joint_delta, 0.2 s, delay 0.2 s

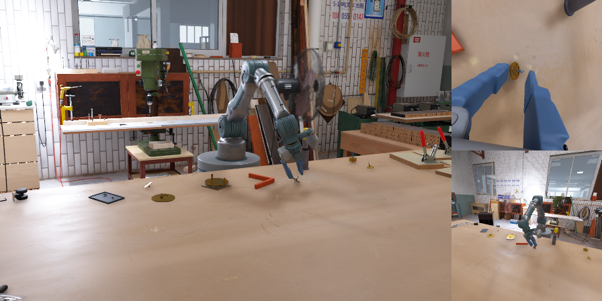R joints 4 38 89 27 72 -6, 572 72 53, -25 45 -86, 24 89 39, 34. Torso joints 5. Base. Camera 2068 -943 534, -89 40 -22, 41 91 1

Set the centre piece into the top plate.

R430460528350431381496 B500500500
